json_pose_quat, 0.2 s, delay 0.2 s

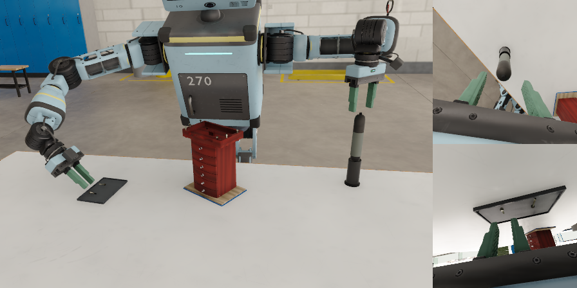R 517 -336 43, 8 71 -70, -99 12 0, 22. L 336 497 263, 0 0 -100, 64 -77 0, 62. Base. Camera 1406 286 575, -90 -20 -38, -20 98 -4
{"right": {"position": [0.517, -0.336, 0.043], "rotation": [0.287, -0.613, 0.689, 0.257], "gripper": 0.022}, "left": {"position": [0.336, 0.497, 0.263], "rotation": [0.001, 0.940, 0.342, 0.001], "gripper": 0.062}, "base": [0.000, 0.000, 0.000]}

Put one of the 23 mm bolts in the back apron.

{"right": {"position": [0.519, -0.333, 0.025], "gripper": 0.013}}
